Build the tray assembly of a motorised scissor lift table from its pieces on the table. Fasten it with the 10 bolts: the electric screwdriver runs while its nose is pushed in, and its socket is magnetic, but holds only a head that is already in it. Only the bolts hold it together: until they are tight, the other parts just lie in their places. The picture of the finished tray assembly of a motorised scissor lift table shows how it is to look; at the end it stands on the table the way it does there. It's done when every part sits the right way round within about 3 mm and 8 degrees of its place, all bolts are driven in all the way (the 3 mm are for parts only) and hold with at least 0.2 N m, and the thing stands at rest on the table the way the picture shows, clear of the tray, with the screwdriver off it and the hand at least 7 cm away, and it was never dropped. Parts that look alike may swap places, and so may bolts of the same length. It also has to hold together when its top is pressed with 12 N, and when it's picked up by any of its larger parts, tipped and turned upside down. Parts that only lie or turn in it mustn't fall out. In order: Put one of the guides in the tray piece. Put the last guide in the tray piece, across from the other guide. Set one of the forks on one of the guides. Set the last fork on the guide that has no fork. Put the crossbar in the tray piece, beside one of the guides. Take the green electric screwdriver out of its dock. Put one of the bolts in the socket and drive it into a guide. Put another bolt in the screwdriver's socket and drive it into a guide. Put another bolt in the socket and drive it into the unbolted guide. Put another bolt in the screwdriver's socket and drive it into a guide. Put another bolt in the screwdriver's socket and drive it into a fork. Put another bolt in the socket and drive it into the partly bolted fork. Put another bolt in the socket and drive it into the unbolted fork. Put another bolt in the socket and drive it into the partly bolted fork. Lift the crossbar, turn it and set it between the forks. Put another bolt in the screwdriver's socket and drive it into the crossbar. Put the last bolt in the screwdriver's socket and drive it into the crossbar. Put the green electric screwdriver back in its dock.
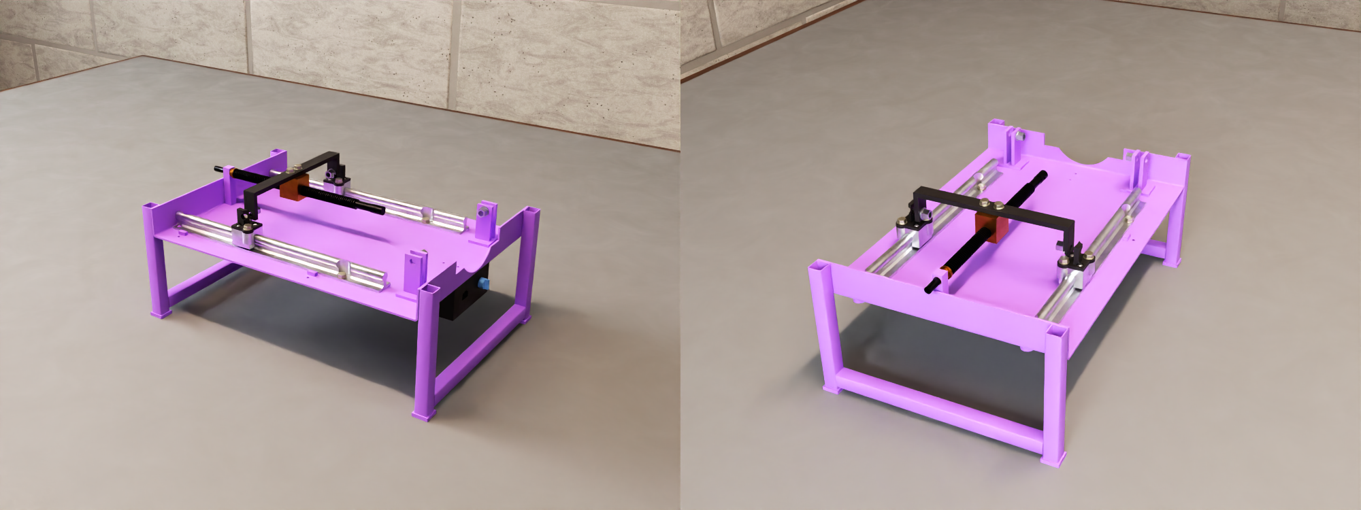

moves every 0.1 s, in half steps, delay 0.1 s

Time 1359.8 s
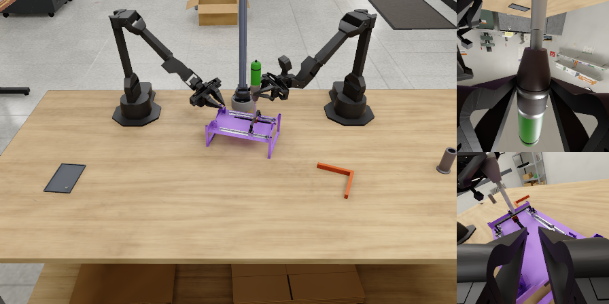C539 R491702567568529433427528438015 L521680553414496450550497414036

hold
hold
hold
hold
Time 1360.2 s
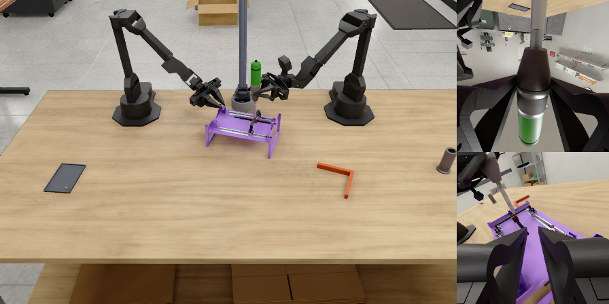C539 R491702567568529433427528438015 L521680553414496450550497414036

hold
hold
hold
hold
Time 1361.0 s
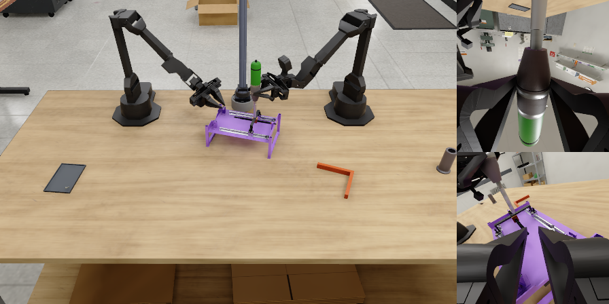C539 R491702567568529433427528438015 L521680553414496450550497414036

hold
hold
hold
hold
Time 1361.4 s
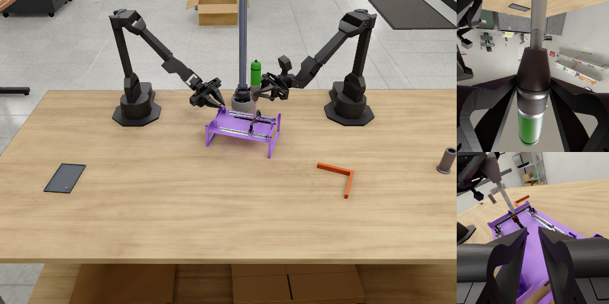C539 R491702567568529433427528438015 L521680553414496450550497414036

hold
hold
hold
hold
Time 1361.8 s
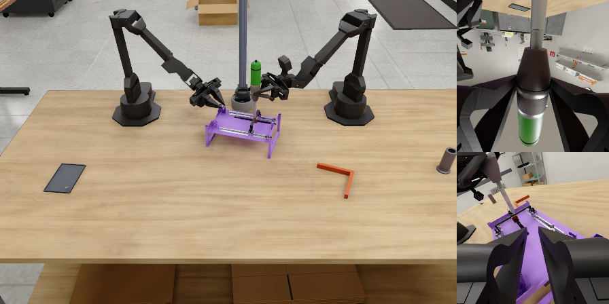C539 R491702567568529433427528438015 L521680553414496450550497414036

hold
hold
hold
hold
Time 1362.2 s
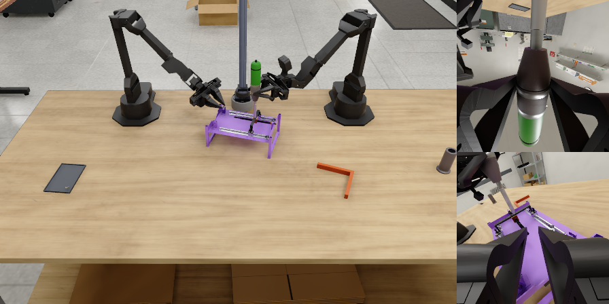C539 R491702567568529433427528438015 L521680553414496450550497414036

hold
hold
hold
hold
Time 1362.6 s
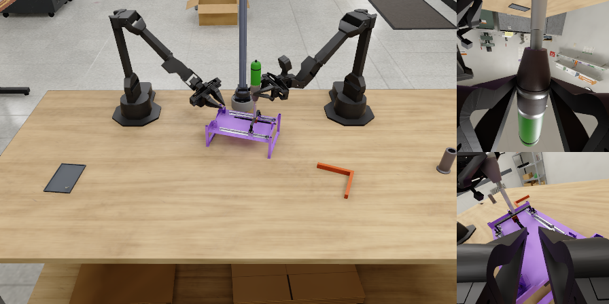C539 R491702567568529433427528438015 L521680553414496450550497414036

hold
hold
hold
hold
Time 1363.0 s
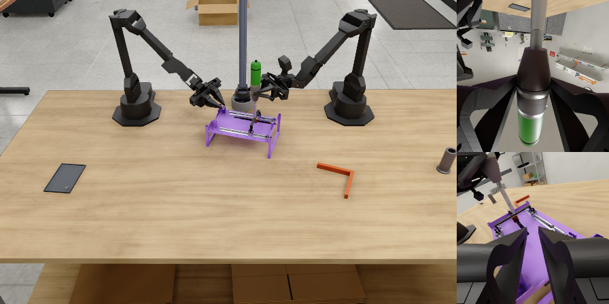C539 R491702567568529433427528438015 L521680553414496450550497414036

hold
hold
hold
hold
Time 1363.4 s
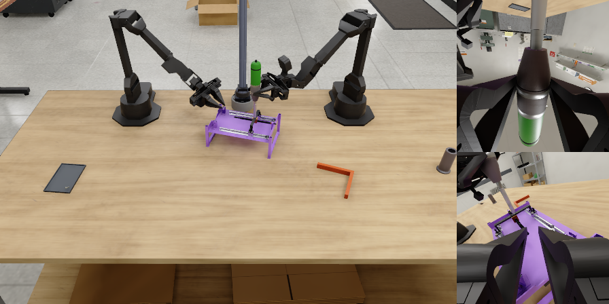C539 R491702567568529433427528438015 L521680553414496450550497414036

hold
hold
hold
hold
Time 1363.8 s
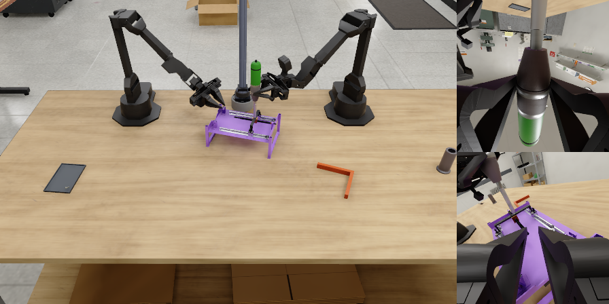C539 R491702567568529433427529438015 L521680553414496450550497414036

hold
hold
hold
hold
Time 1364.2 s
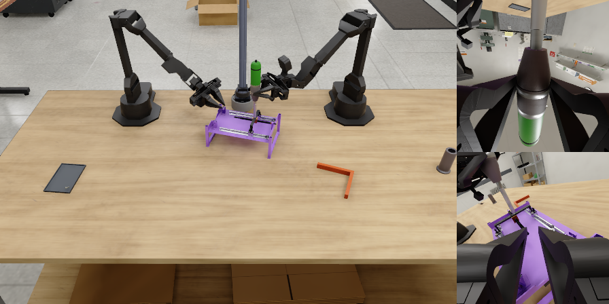C539 R491702567568529433427529438015 L521680553414496450550497414036

hold
hold
hold
hold
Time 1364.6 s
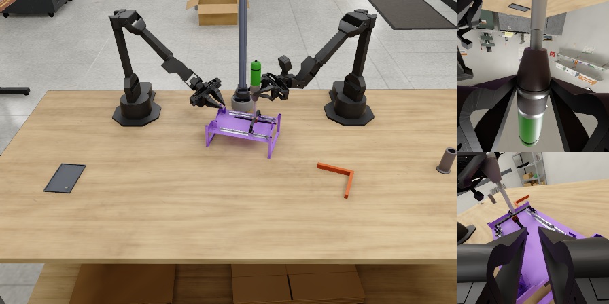C539 R491702567568529433427529438015 L521680553414496450550497414036

hold
hold
hold
hold
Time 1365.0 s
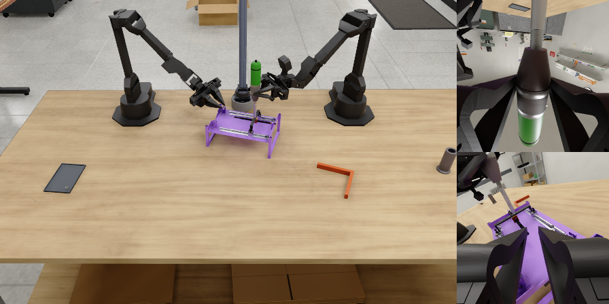C539 R491702567568529433427529438015 L521680553414496450550497414036

hold
hold
hold
hold
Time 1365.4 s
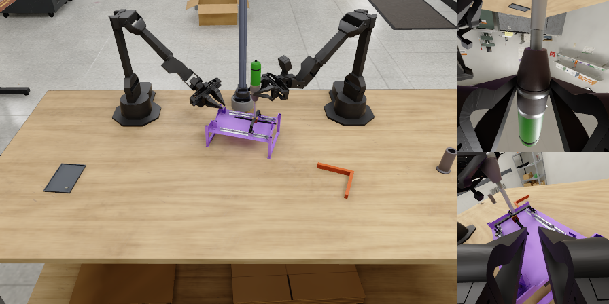C539 R491702567568529433427529438015 L521680553414496450550497414036

hold
hold
R504486496
R501482482498506496500 L498492500498500502500
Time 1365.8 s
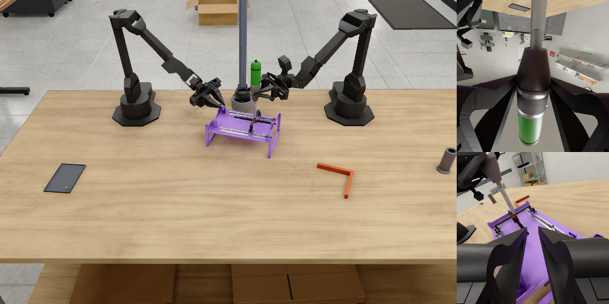C539 R491702567568529433427529438015 L521680553414496450550497414036

R499478464496514498500 L500500500
R494464438494524496500 L500504500498500500500
R487452416494532496500 L500508500
R472442395494542494500 L500508500500500498500
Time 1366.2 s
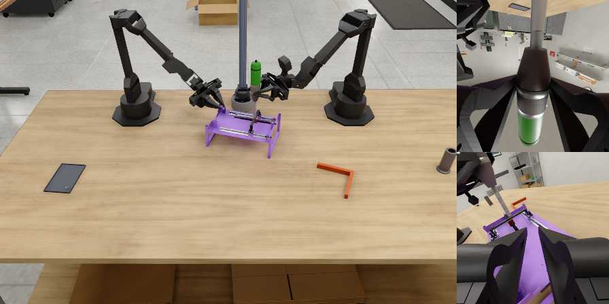C539 R490700562563529428422527443015 L521680553414495450550497414036

R460436381494548496500
R448432376496552496500 L500508500
R438432374498554498500
R426436378502556498500 L500510500
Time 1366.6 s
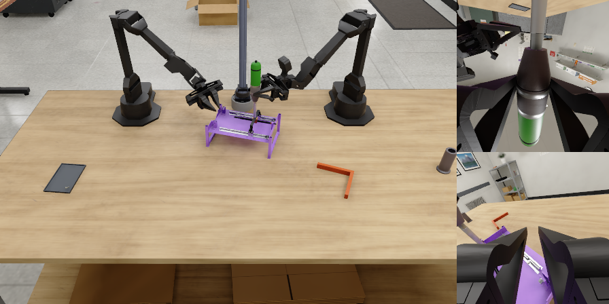C539 R483692544543527414410524463015 L521680553414495450550497414036

R416442383506558500500 L500510500
R408450387510558500500 L500510500502500498500
R400458393512558498500 L500512500
R392468398514558498500 L500512500502500496500
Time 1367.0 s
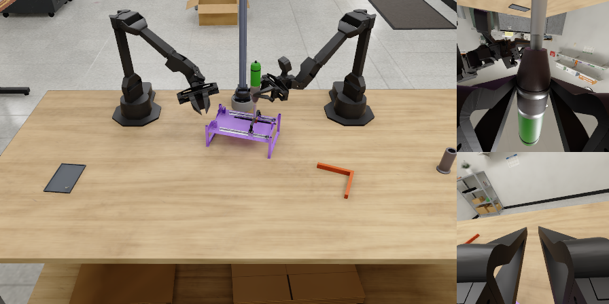C539 R470685526514531406403522493015 L521681553414495450550497414036

R385476404518558497500 L500514500
R381484412520558497500
R377490418522558495500
R373498428524558493500 L502514500
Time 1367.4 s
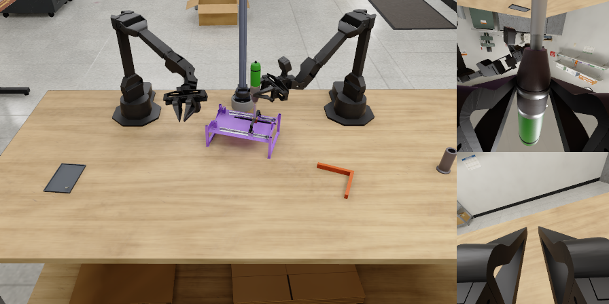C539 R451683511484541410405519526015 L521681553414495450550496414036

R370506434526558493500
R366512443528558491500
R366516449528556489500 L502516500
R365520459530556487500
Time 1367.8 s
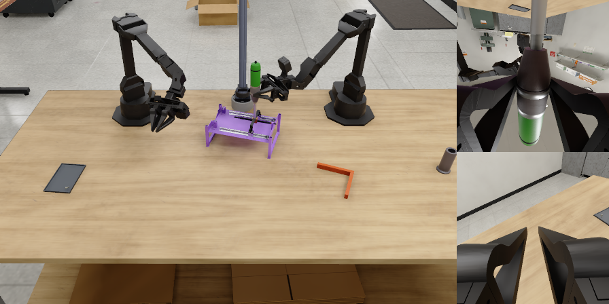C539 R430686501459555427419514556015 L521681553414495450550496414036

R365524467532556485500
R365528475533554481500
R365532481535554475500 L500514500
R367538485535550469500
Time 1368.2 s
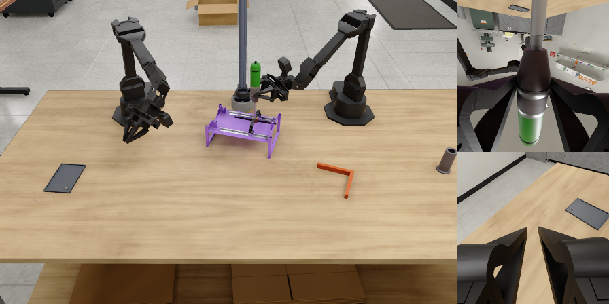C539 R409693496445570454440505580015 L521681553414496450550496414036

R370542488535548465500 L500514500
R374550490533544459500 L502514500
R380556492528540453500
R386564492522536447500 L502514500
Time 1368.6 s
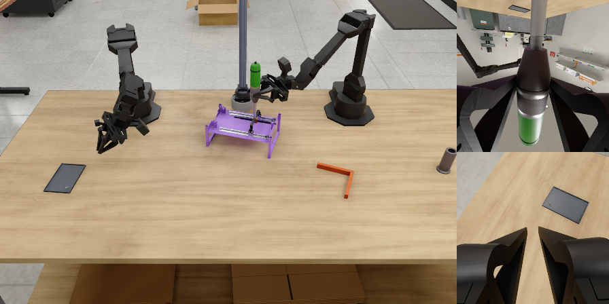C539 R388702495452587485463495593015 L521682553414496450550496414036

R390568492516532443500
R394570488510530442500
R399570485502526444500
R411564485496524450500 L502514500
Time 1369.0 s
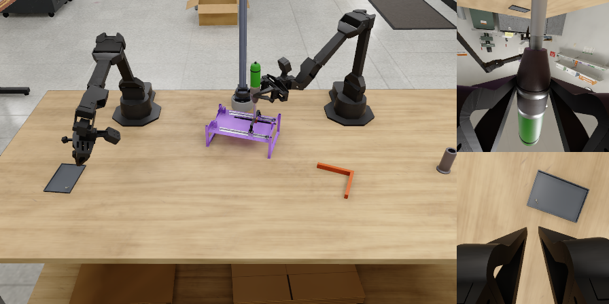C539 R370715494479598502477493597015 L521682553414496450550496414036

R427560484493520460500
R451560486491514472500 L502516500
R472562489493508482500
R488554490494504490500
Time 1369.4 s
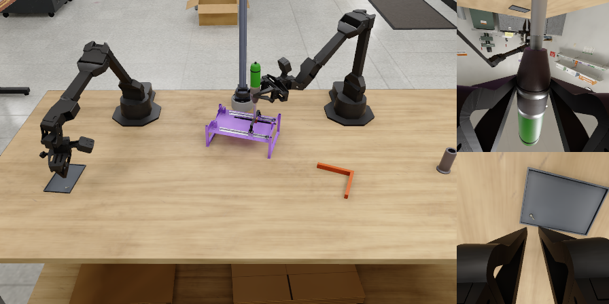C539 R358727494501600503487497599015 L521682553414496450550497414036

R498546496
R502526496
hold
R500490494496500500500
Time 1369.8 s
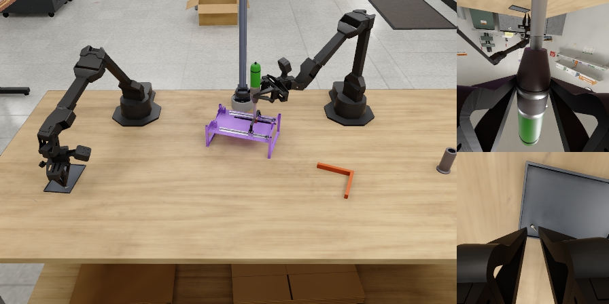C539 R357735493504600502488499599015 L521682553414495450550497414036

R498478492494500502500
R498476490
hold
hold
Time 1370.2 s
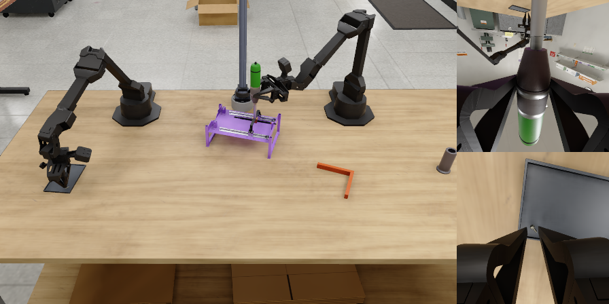C539 R357735493504600502488499599015 L521682553414495450550497414036

hold
hold
hold
hold
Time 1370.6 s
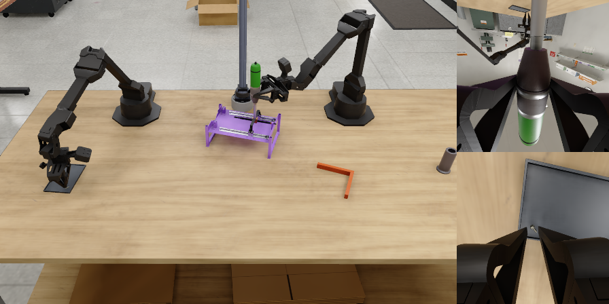C539 R357735493504600502488499599015 L521682553414495450550497414036

hold
hold
hold
hold
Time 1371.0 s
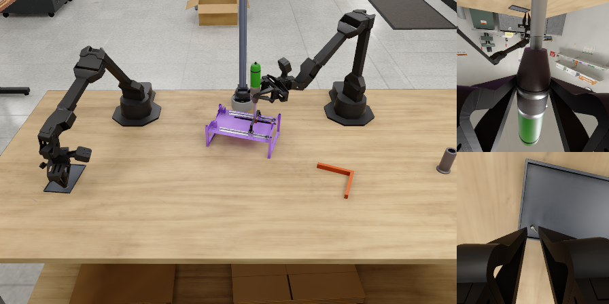C539 R357735493504600502488499599015 L521682553414495450550497414036

hold
hold
hold
hold
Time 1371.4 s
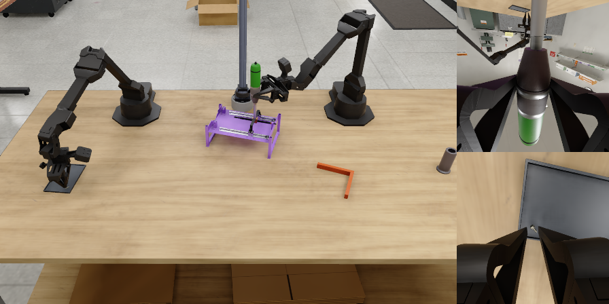C539 R357735493504600502488499599015 L521682553414495450550497414036

hold
hold
hold
hold
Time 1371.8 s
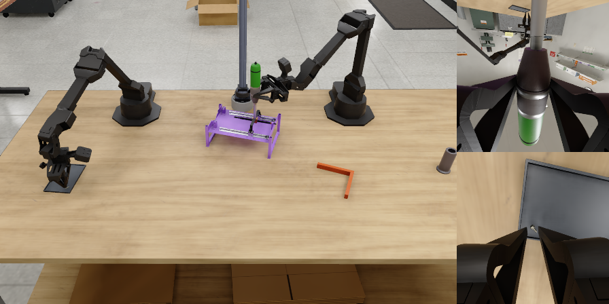C539 R357735493504600502488499599015 L521682553414495450550497414036

hold
hold
hold
hold
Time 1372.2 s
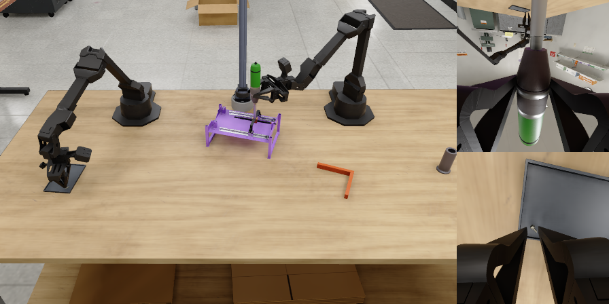C539 R357735493504600502488499599015 L521682553414495450550497414036

hold
hold
hold
hold
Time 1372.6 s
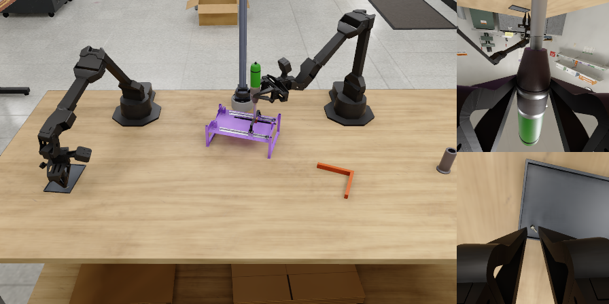C539 R357735493504600502488499599015 L521682553414495450550497414036

hold
hold
hold
hold
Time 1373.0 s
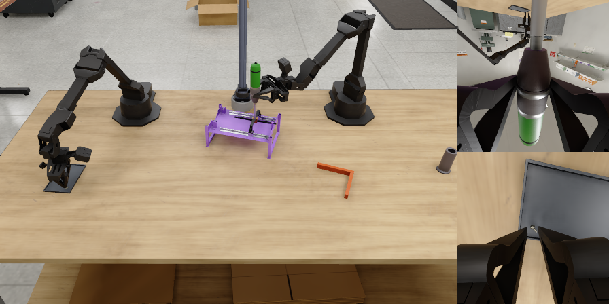C539 R357735493504600502488499599015 L521682553414495450550497414036

hold
hold
hold
hold
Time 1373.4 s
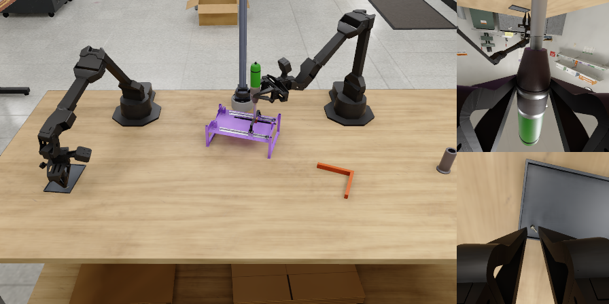C539 R357735493504600502488499599015 L521682553414495450550497414036

hold
hold
hold
hold
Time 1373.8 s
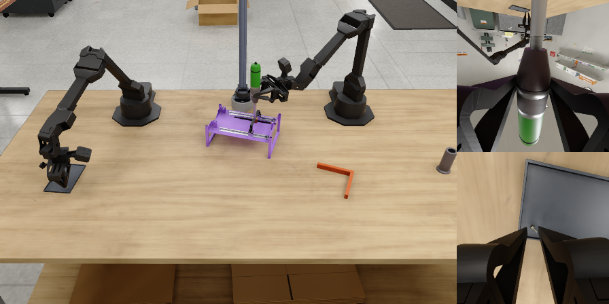C539 R357735493504600501488499599015 L521682553414495450550497414036

hold
hold
hold
hold
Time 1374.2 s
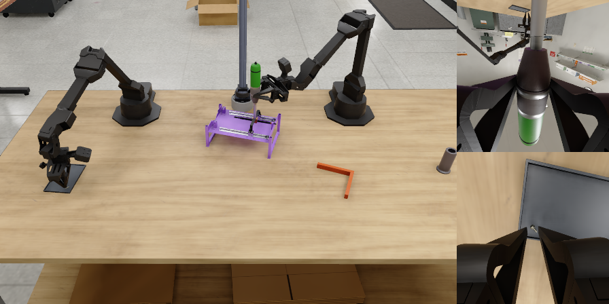C539 R357735493504600501488499599015 L521682553414495450550497414036

hold
hold
hold
hold
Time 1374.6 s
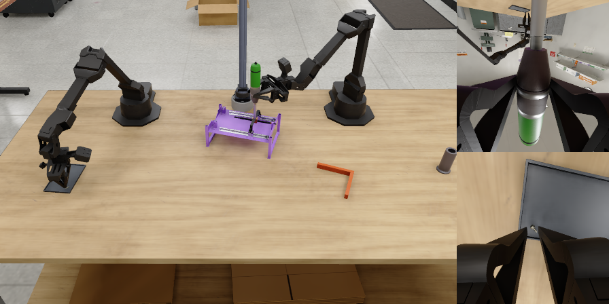C539 R357735493504600501488499599015 L521682553414495450550497414036

hold
hold
hold
hold
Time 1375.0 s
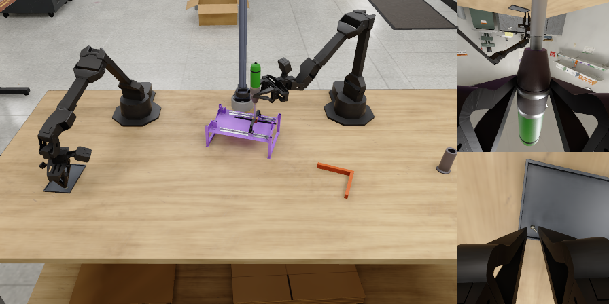C539 R357735493504600501488499599015 L521682553414495450550497414036

hold
hold
hold
hold
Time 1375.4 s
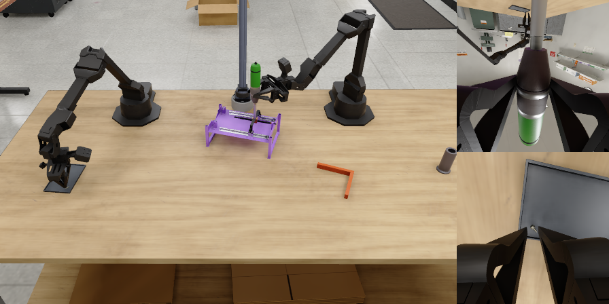C539 R357735493504600501488499599015 L521682553414495450550497414036

hold
hold
hold
hold
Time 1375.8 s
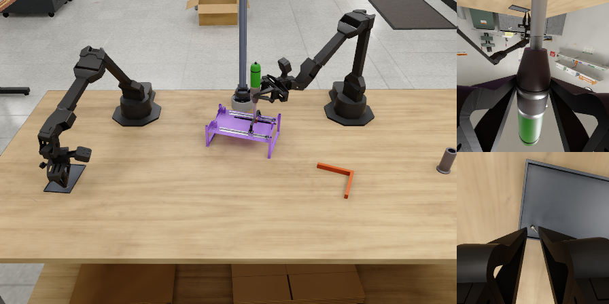C539 R357735493504600501488499599015 L521682553414495450550497414036

hold
hold
hold
hold
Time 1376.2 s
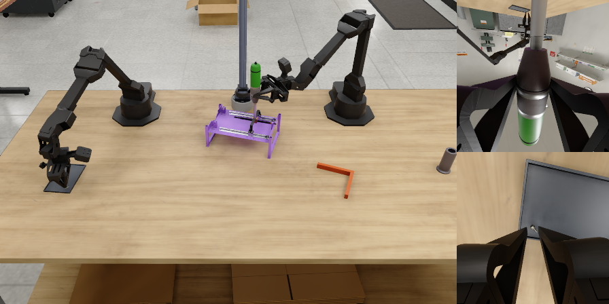C539 R357735493504600501488499599015 L521682553414495450550497414036

hold
hold
hold
hold
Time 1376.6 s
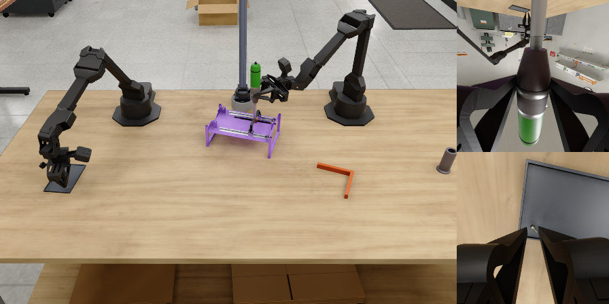C539 R357735493504600501488499599015 L521682553414495450550497414036

hold
hold
hold
hold
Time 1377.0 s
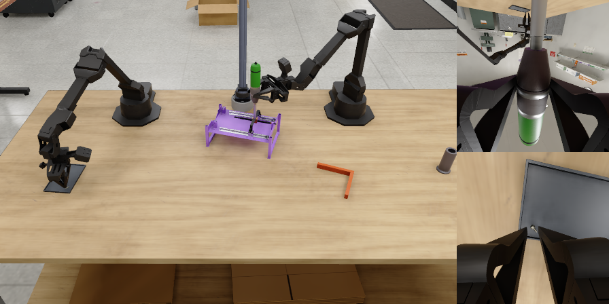C539 R357735493504600501488499599015 L521682553414495450550497414036

hold
hold
hold
hold
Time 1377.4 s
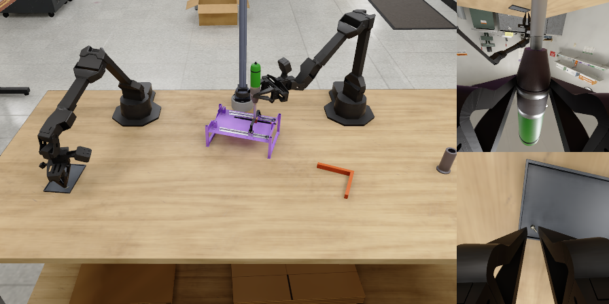C539 R357735493504600501488499599015 L521682553414495450550497414036

hold
hold
hold
hold
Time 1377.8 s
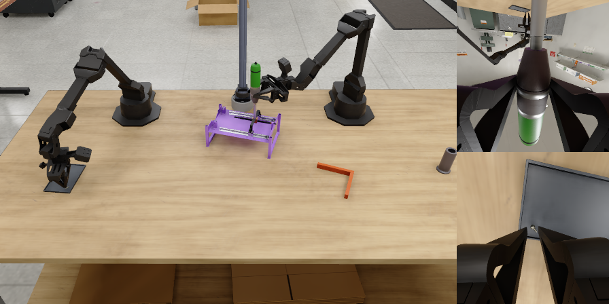C539 R357735493504600501488499599015 L521682553414495450550497414036

hold
hold
hold
R498478492
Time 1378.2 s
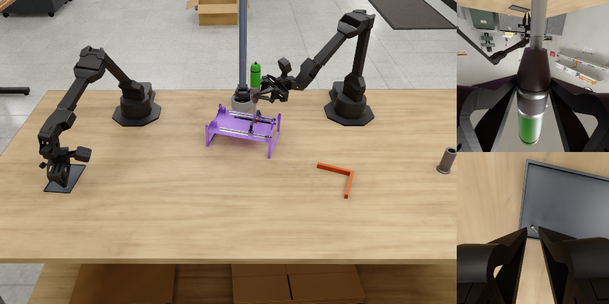C539 R357735493504600501488499599015 L521682553414495450550497414036

hold
hold
hold
hold
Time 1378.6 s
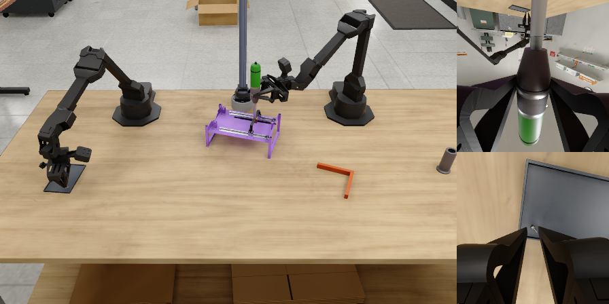C539 R357735493504600501488499599015 L521682553414495450550497414036

hold
hold
hold
hold
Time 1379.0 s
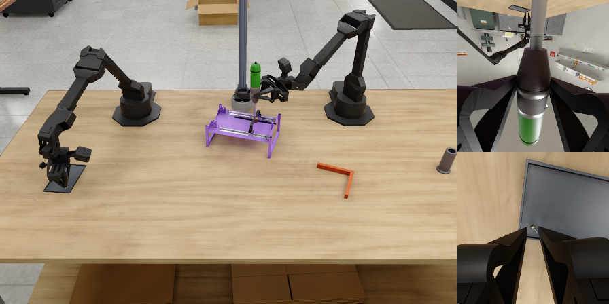C539 R357735493504600501488499599015 L521682553414495450550497414036

hold
hold
hold
hold
